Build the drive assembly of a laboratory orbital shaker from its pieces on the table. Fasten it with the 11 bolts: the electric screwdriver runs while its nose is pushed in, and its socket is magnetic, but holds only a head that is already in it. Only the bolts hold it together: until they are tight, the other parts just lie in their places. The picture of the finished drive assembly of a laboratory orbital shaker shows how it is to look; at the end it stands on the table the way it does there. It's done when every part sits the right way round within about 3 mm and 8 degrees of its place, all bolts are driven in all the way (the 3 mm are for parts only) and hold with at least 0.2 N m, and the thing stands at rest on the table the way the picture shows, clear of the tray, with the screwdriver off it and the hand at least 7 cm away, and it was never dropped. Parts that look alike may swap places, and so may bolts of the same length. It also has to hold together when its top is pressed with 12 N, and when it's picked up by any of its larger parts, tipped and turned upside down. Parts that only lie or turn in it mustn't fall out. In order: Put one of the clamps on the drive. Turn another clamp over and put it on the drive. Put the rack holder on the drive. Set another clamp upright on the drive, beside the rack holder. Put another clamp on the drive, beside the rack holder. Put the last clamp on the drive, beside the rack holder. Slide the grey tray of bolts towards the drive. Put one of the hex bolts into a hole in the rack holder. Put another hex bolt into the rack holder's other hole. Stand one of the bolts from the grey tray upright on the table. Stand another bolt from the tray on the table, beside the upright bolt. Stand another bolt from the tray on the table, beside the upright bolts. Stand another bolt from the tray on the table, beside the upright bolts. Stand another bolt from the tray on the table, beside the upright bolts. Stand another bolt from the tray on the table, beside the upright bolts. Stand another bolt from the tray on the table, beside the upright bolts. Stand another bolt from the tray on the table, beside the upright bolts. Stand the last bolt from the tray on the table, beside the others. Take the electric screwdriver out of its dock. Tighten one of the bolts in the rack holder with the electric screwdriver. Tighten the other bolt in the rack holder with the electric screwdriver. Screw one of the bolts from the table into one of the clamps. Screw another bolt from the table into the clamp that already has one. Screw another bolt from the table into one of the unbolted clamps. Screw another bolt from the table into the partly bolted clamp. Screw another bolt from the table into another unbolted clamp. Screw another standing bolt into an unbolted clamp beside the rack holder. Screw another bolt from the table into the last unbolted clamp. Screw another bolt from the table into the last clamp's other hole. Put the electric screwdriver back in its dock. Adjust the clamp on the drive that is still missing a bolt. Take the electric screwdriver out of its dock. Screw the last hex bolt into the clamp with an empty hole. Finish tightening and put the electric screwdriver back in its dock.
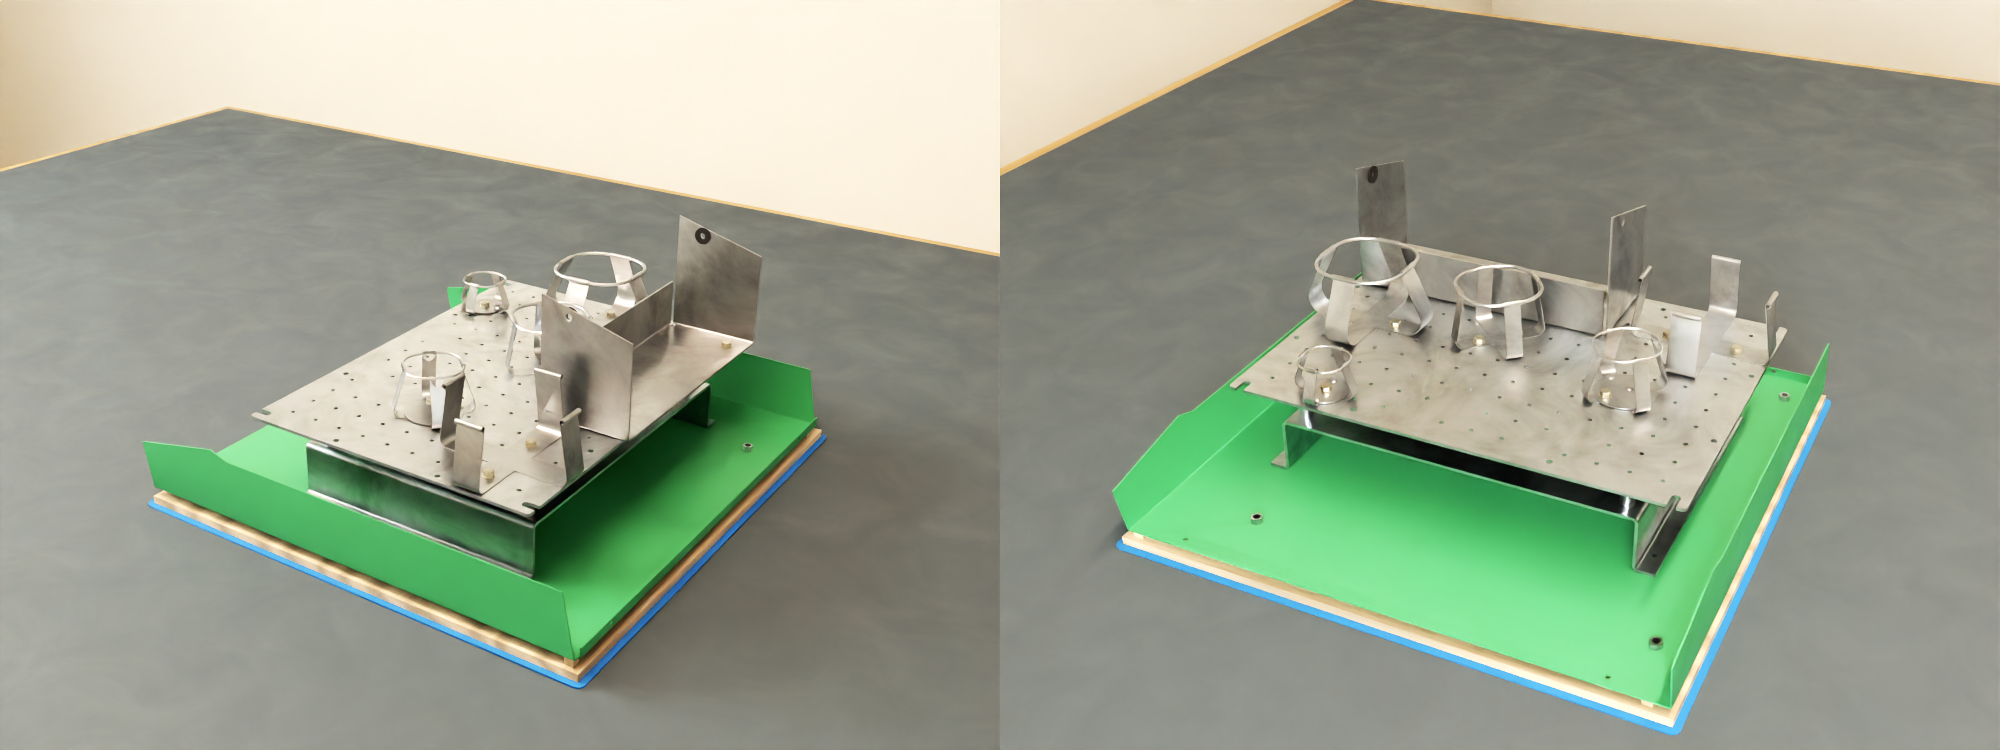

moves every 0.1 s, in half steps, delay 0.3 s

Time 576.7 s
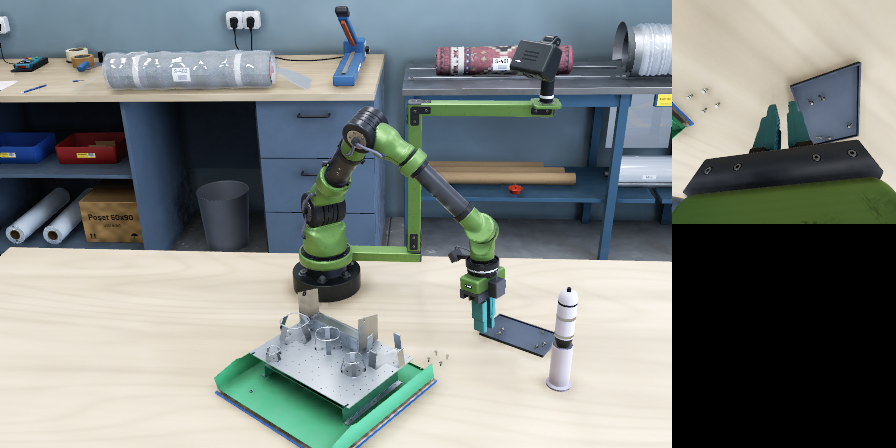C526 R574726573506600493570501572015e512620597

R541504525502438507500
R532508521501448504500
R519518513501466502500
R509526506501484502500
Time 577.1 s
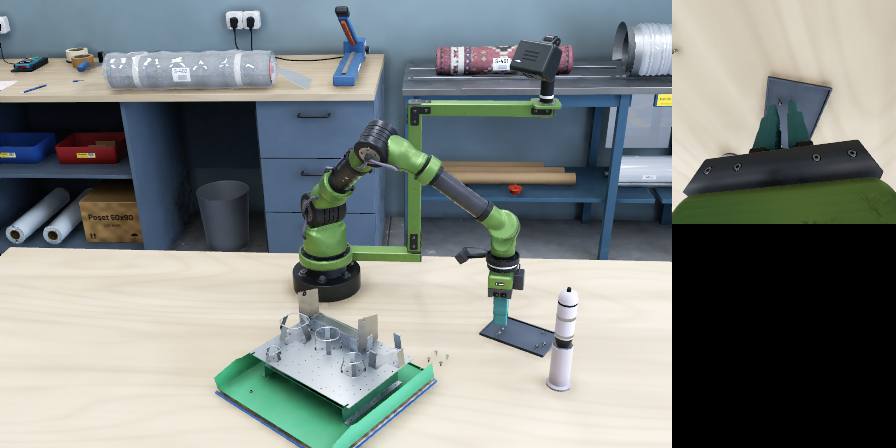C526 R584726580502600499524500597015e517626592

R504518501
hold
hold
hold
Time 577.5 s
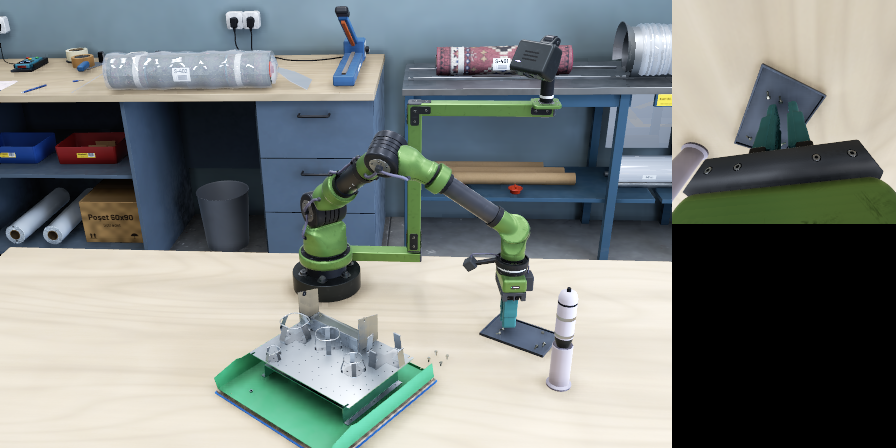C526 R587730582500600500503500600015e521631590

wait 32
R500502500500500500496
R499508496
R500512494
R499514496500500500506
R500512500
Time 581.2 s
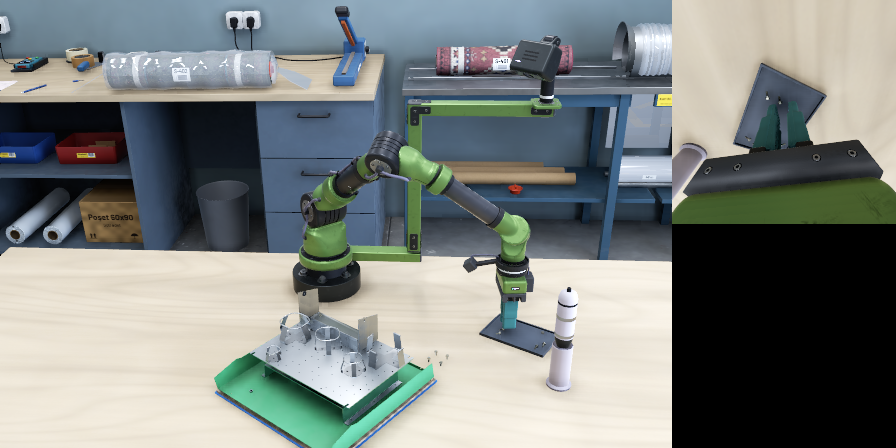C526 R587730582500600500503500600015e522631590

hold
R500502500
hold
hold
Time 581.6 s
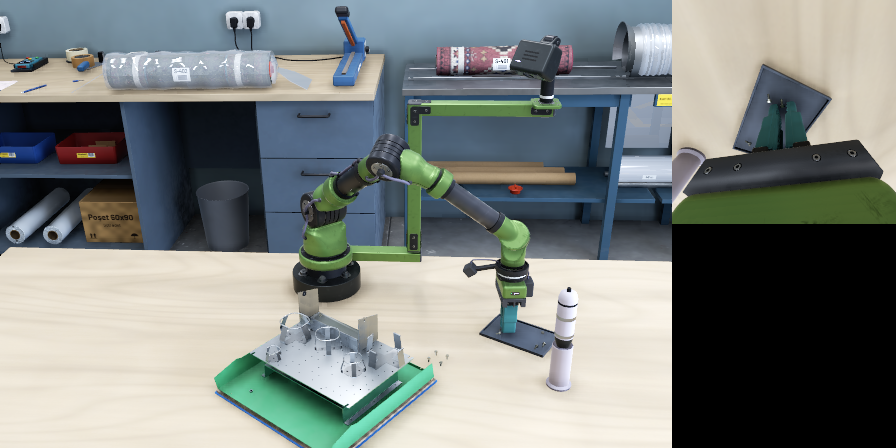C526 R587733581500600500504500600011e523633589

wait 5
Re502496507
hold
hold
hold
hold
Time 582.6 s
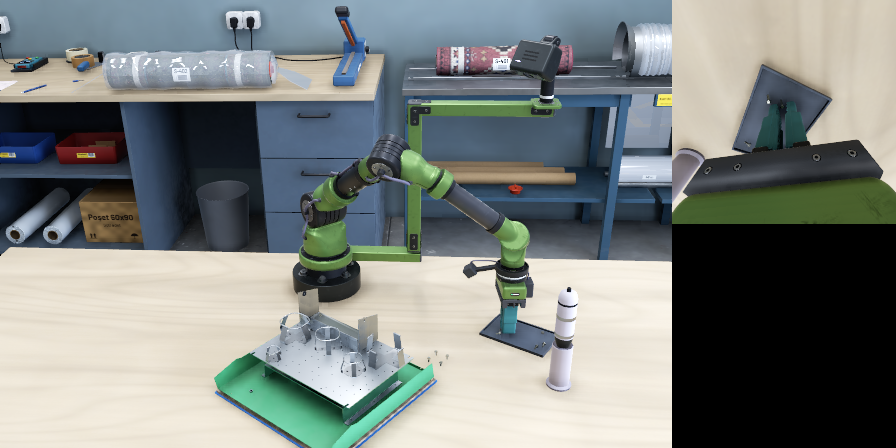C526 R587733581500600500503500600011e523633590

hold
hold
hold
hold
hold
hold
hold
R500500500500500500489
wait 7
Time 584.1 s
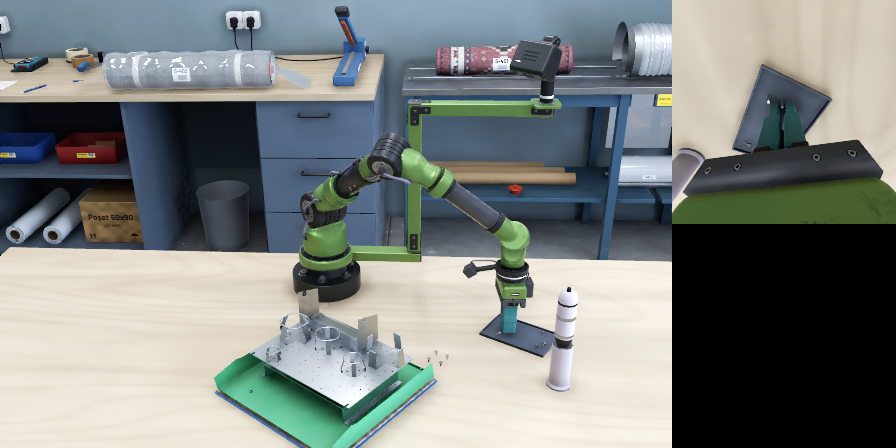C526 R587733581500600500503500600007e523632590

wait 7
R500492500500502500500
R500480500500506500500
R498482499500520500500
R498492499500538500500
R498500501500552500500
R498502501500558500500
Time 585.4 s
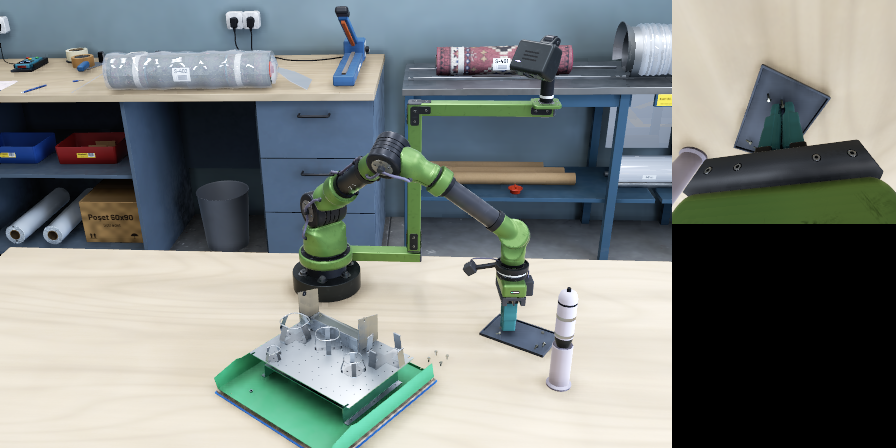C526 R587731581500600500505500600006e522631591

R496500501500562500500
R498500501500564500500
R498500501500564500500
R496500501500564500500
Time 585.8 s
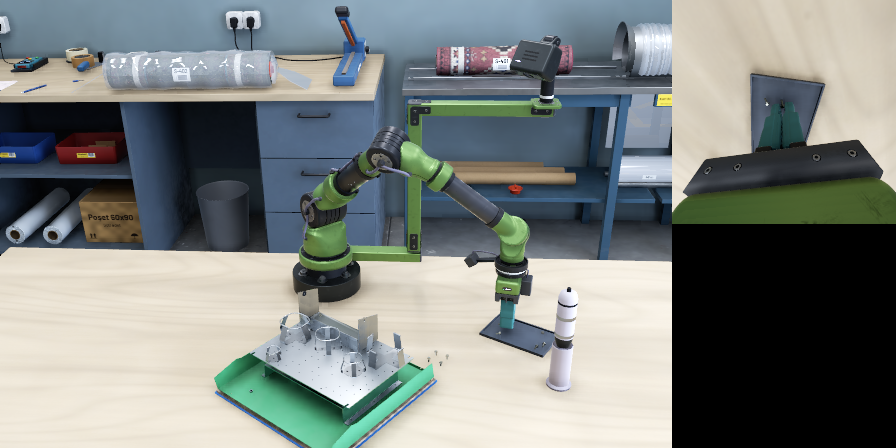C526 R587731581500600500539500592006e523629593

R496498501500562500500
R496500499500562500500
R496502501500564500500
R496500501500564500500
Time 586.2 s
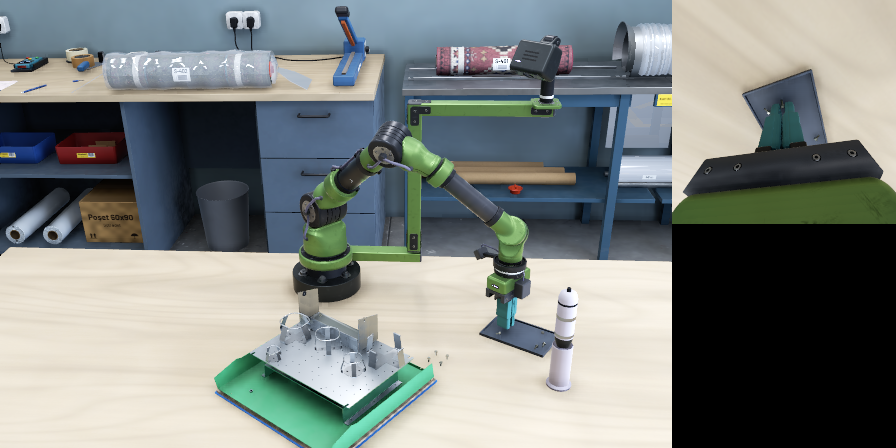C526 R586731582500600500577500564006e524628596

R498498501500564500500
R498500501500564500500
R498502501500558500500e502496507
R496502499500550500500
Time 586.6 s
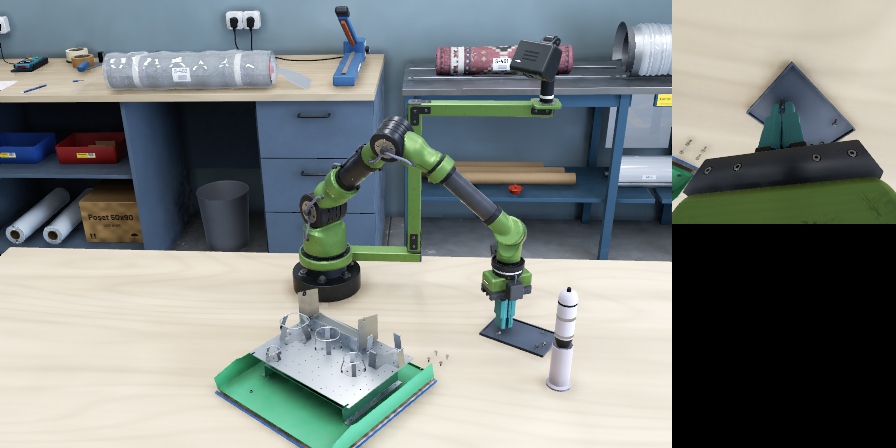C526 R585731582500600500598500522006e525626599

R498508499500532500500
R500518500500516500500
R500516500
hold
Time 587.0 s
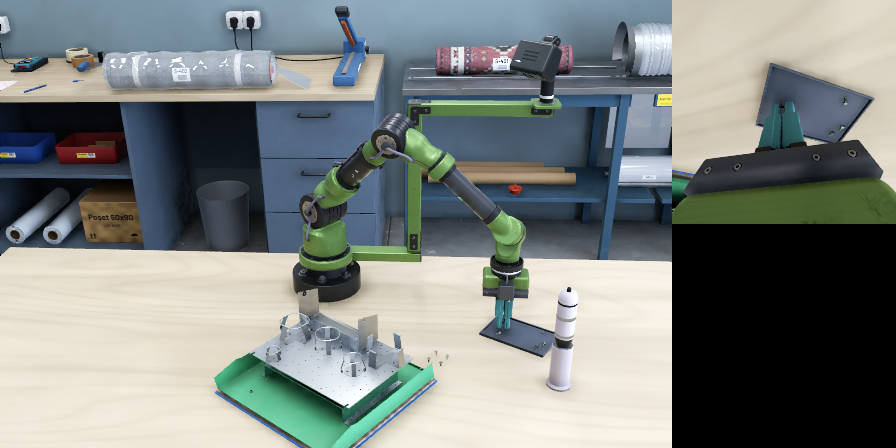C526 R584731582500600500598500479006e526625601

hold
hold
hold
hold
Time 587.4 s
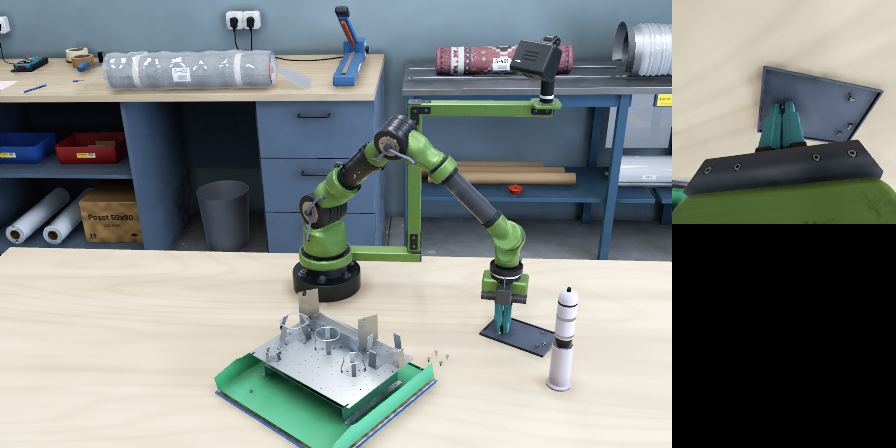C526 R584733582500600500596500472006e527626601

hold
R500500500500500500515
R500500500500500500505
hold
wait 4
